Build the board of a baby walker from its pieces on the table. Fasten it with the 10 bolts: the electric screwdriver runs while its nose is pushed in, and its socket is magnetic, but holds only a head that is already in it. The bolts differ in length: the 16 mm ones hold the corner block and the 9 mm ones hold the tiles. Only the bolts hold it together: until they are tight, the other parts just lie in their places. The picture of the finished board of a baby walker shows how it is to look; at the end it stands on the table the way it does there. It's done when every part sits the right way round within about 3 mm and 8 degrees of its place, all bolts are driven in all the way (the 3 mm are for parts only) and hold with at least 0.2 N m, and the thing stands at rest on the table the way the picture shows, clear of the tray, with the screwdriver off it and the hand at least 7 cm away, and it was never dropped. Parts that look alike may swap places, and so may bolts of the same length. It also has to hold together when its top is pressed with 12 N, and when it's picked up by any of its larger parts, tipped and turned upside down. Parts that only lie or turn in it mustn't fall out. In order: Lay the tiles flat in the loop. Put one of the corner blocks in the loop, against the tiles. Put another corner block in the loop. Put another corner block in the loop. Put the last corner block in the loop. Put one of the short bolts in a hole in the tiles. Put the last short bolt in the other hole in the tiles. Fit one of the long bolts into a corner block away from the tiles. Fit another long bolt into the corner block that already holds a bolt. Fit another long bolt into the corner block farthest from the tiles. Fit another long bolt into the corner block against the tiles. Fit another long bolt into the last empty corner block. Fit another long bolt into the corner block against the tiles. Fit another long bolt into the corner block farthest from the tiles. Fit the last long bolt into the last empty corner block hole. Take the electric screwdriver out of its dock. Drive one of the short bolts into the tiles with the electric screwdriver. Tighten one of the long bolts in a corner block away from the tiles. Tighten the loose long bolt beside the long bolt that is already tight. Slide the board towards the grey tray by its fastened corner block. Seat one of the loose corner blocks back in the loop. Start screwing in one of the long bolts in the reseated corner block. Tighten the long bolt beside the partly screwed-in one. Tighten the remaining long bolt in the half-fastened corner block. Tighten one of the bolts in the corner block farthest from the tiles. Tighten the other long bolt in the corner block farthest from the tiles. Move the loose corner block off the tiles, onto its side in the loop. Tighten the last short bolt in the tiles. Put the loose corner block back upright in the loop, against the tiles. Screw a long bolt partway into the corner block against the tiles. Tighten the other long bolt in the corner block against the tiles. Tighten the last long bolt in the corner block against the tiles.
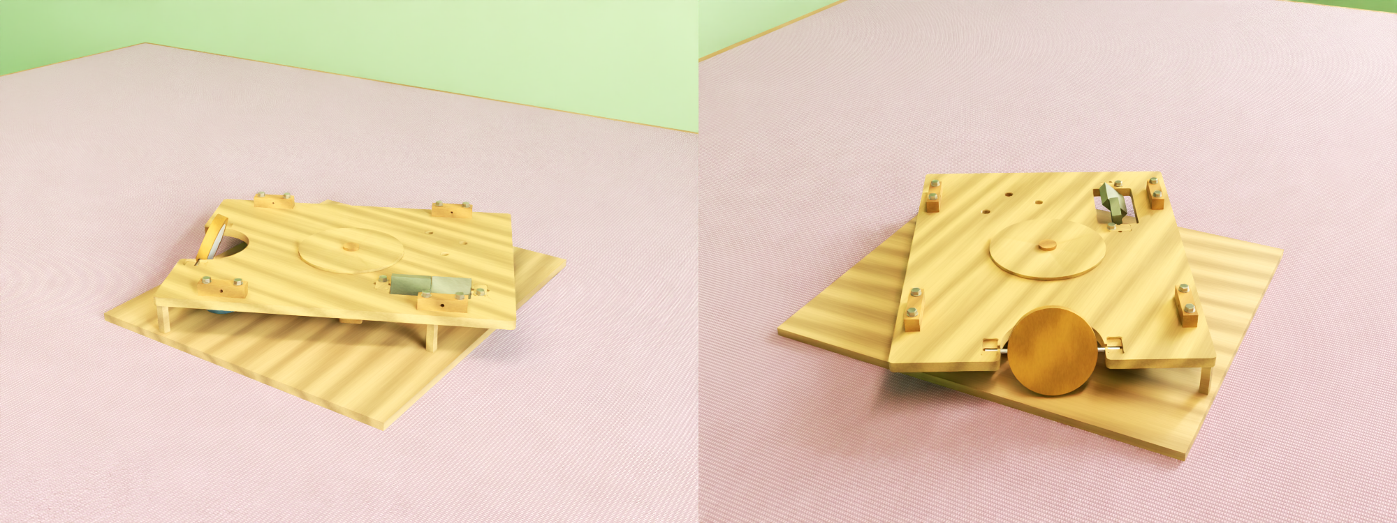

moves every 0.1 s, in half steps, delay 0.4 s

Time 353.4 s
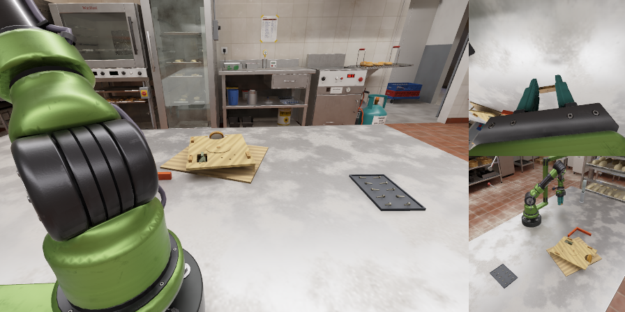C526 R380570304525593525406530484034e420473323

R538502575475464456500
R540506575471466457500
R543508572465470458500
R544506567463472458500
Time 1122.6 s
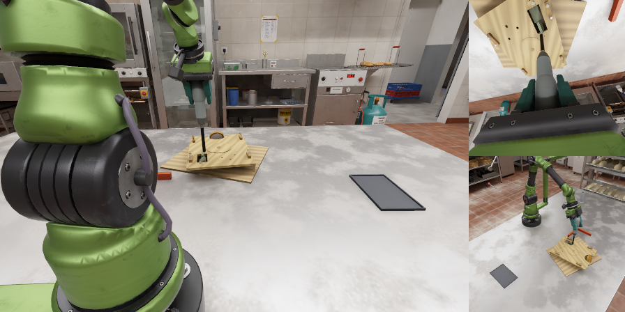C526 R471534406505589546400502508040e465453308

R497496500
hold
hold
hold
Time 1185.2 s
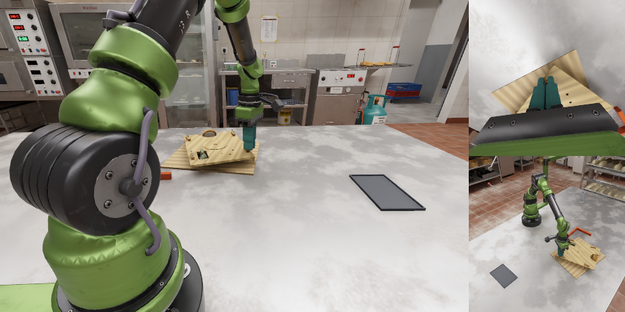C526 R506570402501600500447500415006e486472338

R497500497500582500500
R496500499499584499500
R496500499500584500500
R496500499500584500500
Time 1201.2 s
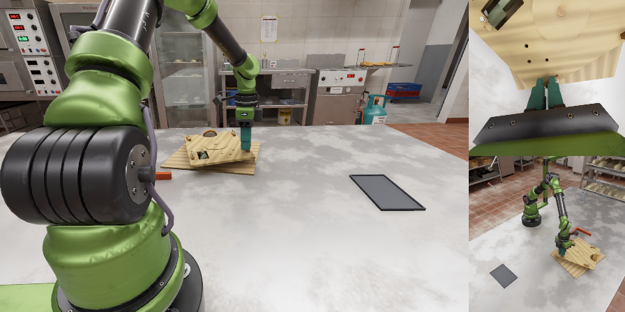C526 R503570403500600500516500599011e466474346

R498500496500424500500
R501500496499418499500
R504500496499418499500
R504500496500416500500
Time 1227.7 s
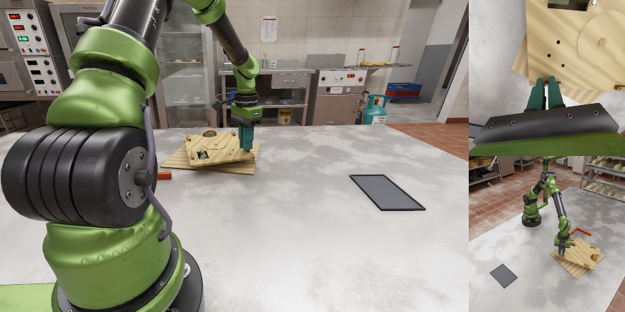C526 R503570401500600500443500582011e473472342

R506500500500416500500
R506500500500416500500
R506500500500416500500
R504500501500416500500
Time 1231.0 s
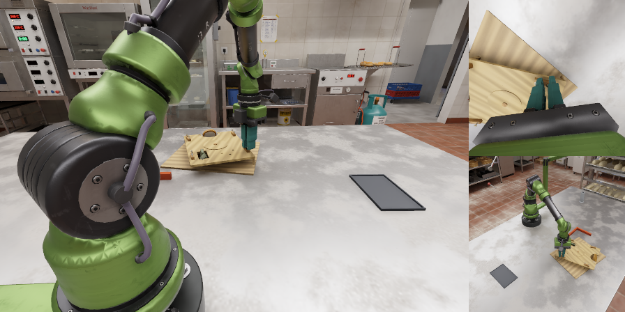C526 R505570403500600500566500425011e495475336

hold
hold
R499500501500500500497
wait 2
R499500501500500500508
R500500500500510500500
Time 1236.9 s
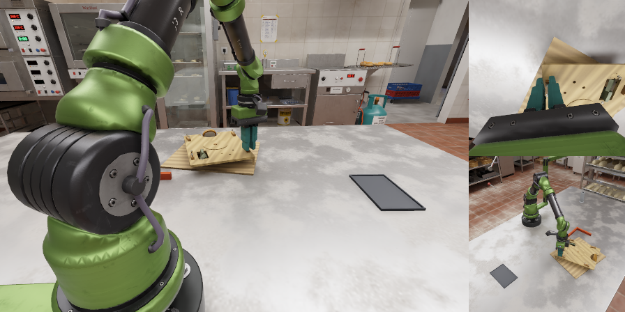C526 R505570401500600500414501448011e483471339

R502500504500416500500
R502500504500416500500
R500500506500416500500
R499500504500418500500
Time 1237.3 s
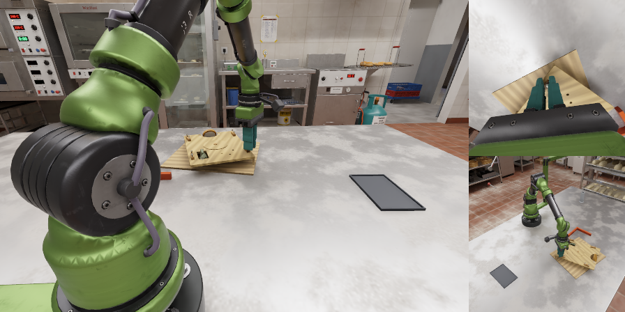C526 R506570402501600500460501408011e487472337

R497500503499418499500
R499500501499428499500
R499500501500444500500
R499500501500464500500
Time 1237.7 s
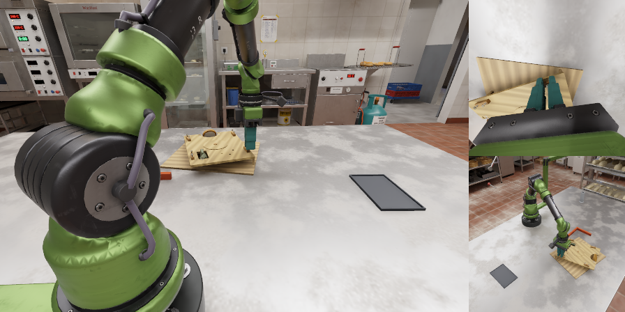C526 R506570403500600501520501402011e492473337

hold
hold
hold
hold
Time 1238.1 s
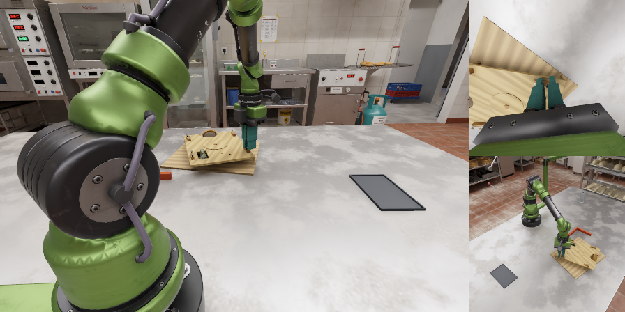C526 R506570403501600500563500422011e494474336

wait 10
R500500500500500500497
R500500500500500500508
hold
R500500500500500500497
hold
hold
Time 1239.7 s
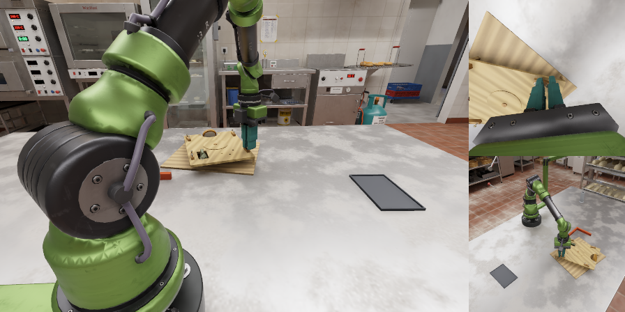C526 R506570403501600500566500424011e495474336

R500500500500500500497
hold
hold
hold
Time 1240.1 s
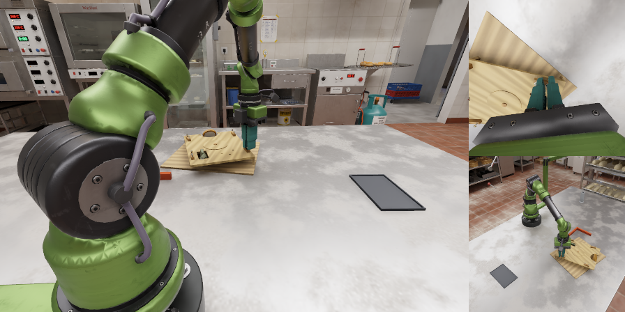C526 R506570403501600500566500424009e495474336

R500500500500506500500
R500500500500522500500
R500500500500542500500
R501500499500562500500
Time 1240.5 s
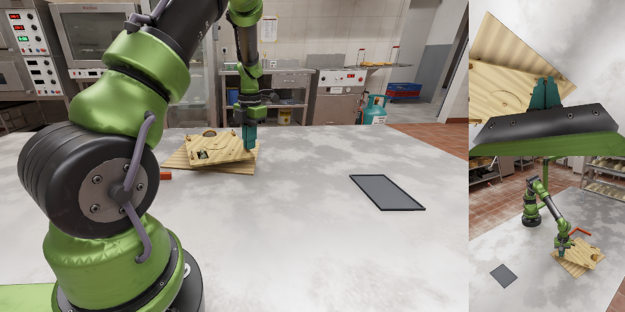C526 R506570403501600500566500424006e495474336

R500500497501578501500
R501500496501584501500
R500502494500584500500
R498502496500582500500
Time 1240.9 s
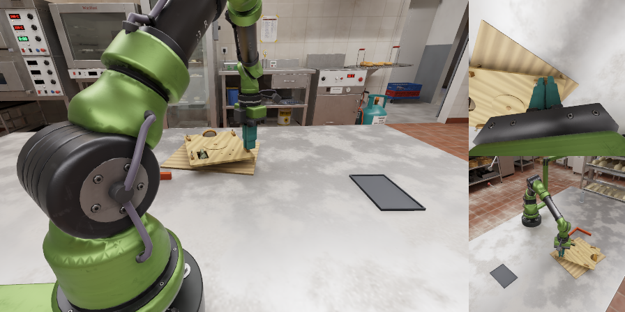C526 R506570403501600500553500415006e494474336

R498502496500582500500
R497502497500584500500
R497502497500584500500
R496502499500584500500
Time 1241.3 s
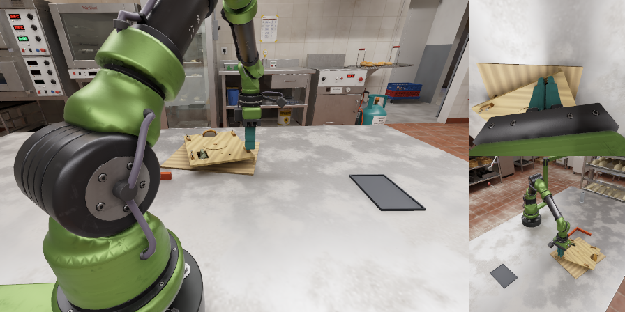C526 R506570402500600500496500400006e490473337

R496502499500584500500
R494502500500584500500
R494502500501582501500
R494502500501582501500
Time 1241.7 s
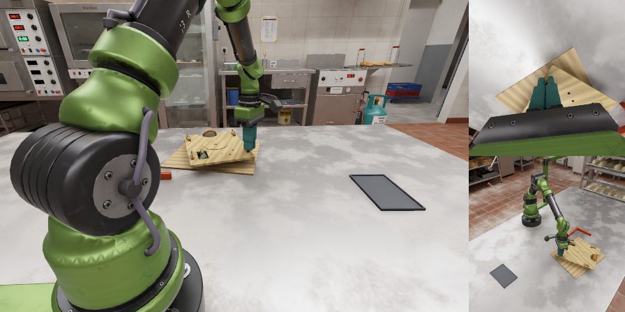C526 R506570401501600500439501421006e486472338

R496500502501584501500
R496500502500584500500
R496500504500584500500
R496500504501584499500
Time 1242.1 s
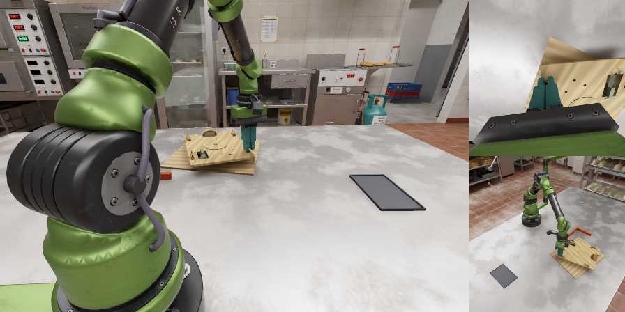C526 R505570401501600500404501471006e482471339

R497502503503584500500
R497502503501582501500
R497502503500582500500
R497502503500584500500
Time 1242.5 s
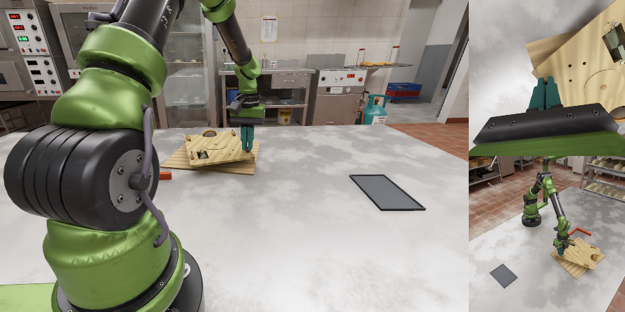C526 R504570401500600499405501532006e477472341

R500500503500584500500
R500500503500584500500
R500502503500578500500
R500502503500562500500
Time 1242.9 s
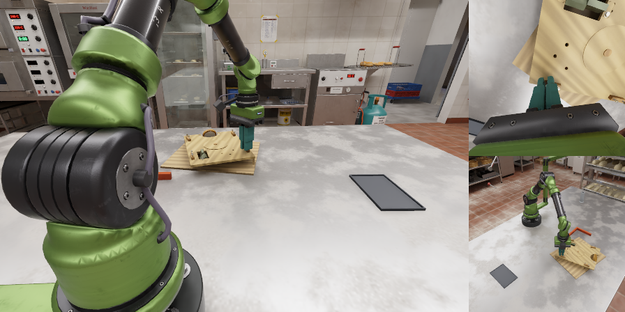C526 R503570401500600500440501580006e473472343

R500502503500540500505
R501502501501520499500
hold
R500502500
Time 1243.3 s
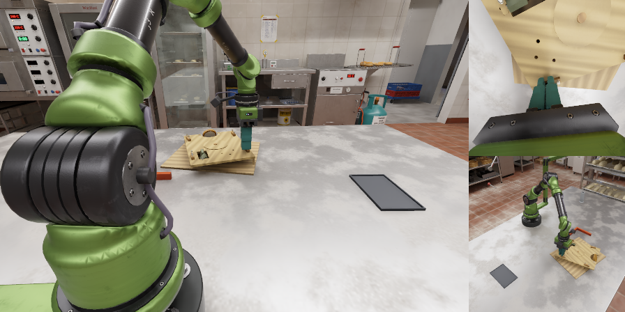C526 R503570402500600500497500600006e469474345

hold
hold
R500500500500492500500
R501498499500476500500
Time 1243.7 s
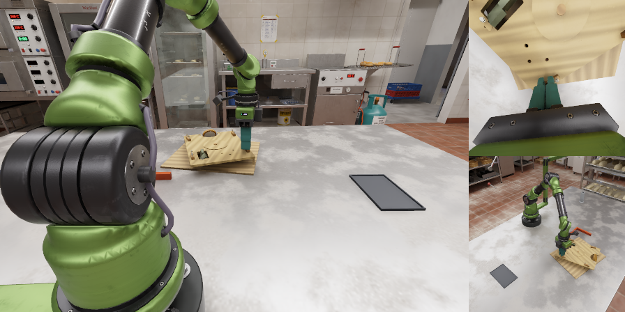C526 R503570403500600500517500599009e467474345

R501498499500458500500
R500500497500436500500
R500500494499422499500
R503500494499418499500
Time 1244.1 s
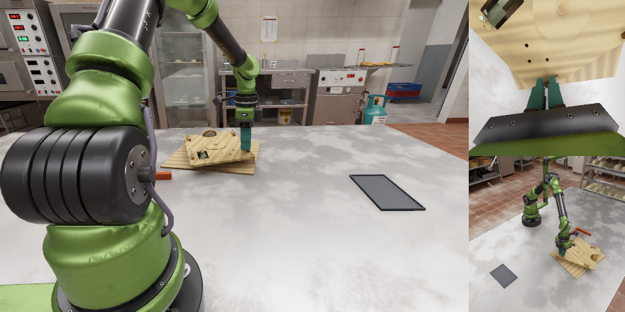C526 R503570403500600500514500599011e467474345

R503500497499416501500
R503498497499416501500
R503498497500416500500
R504500498500416500500
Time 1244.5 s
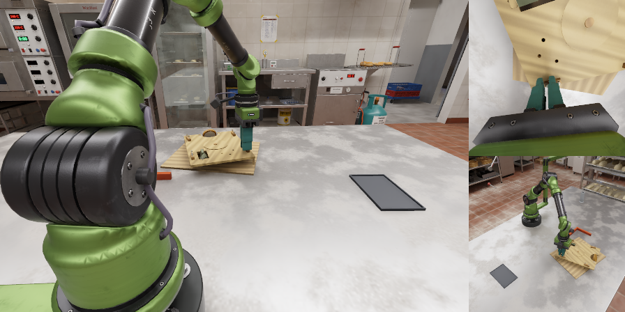C526 R503570402501600500472500596011e470473344

R504502498500418500500
R504500498500418500500
R503500500500416500500
R504500501500416500500
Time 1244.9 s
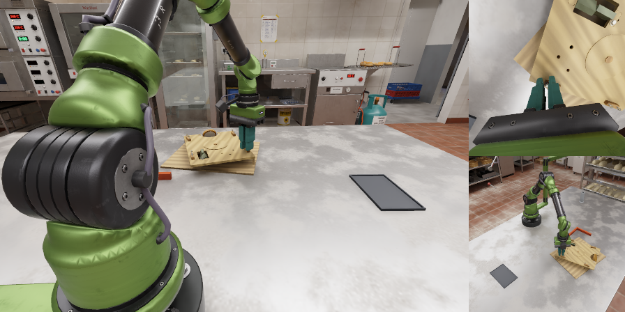C526 R504570401500600500421500562011e475472342

R504500501500416500500
R504500501500416500500
R504500501500416500500
R503500503500418500500
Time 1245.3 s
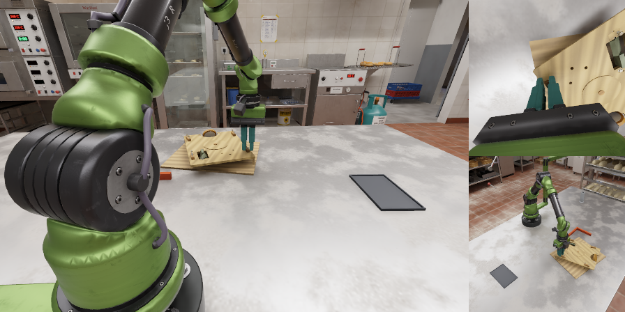C526 R505570401500600500400500505011e480471340

R503500503500418500500
R503500503500416500500
R503500503500416500500
R500502503500416500500
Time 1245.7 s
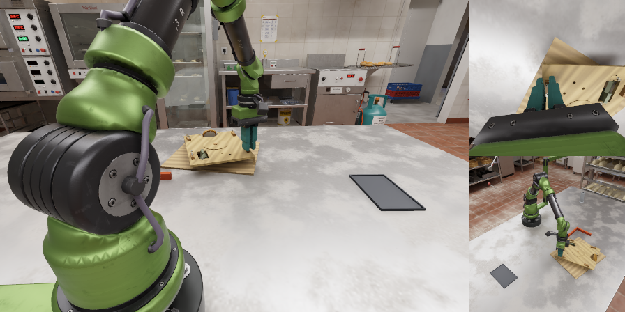C526 R506570401500600500416500446011e484472339

R500500503500416500500
R500498503500416500500
R499498504500418500500
R497500506500418500500
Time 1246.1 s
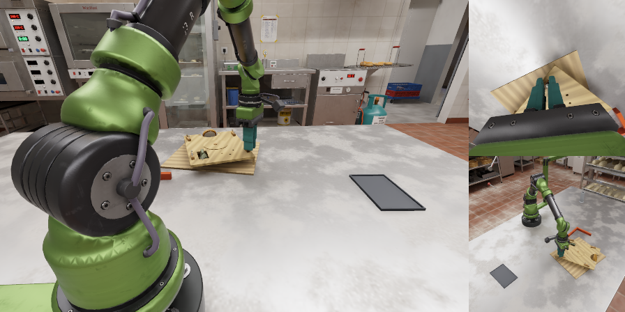C526 R506570402500600500463500407011e488473337

R499502504500422500500
R499500501500438500500
R497500500501458499500
R497500500501480499500
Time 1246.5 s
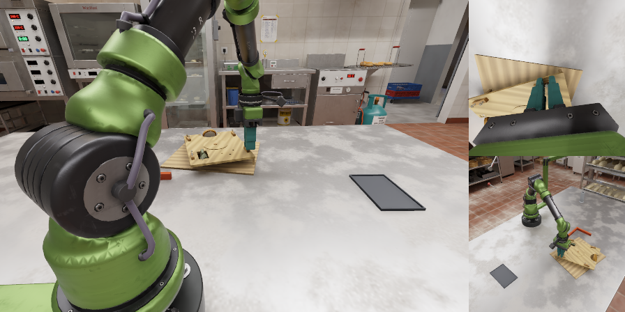C526 R506570403500600500523500403011e492474337

R500500500
hold
hold
hold
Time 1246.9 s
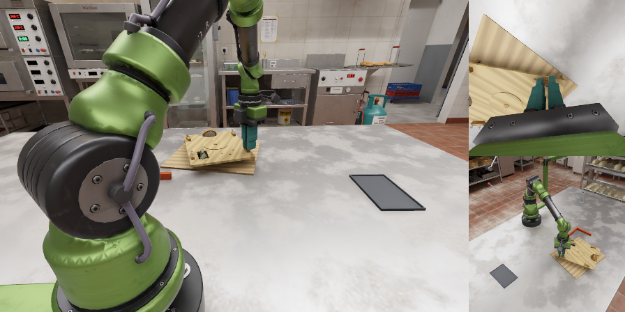C526 R506570403500600500564500423011e495475336

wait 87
R500500500500500500497
R500500500500500500508
hold
hold
R500500500500500500497
R500500500500500500497
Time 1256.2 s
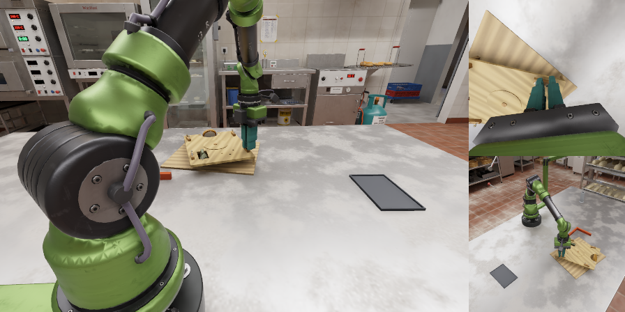C526 R506570403500600501566500425011e495474336

hold
hold
hold
hold
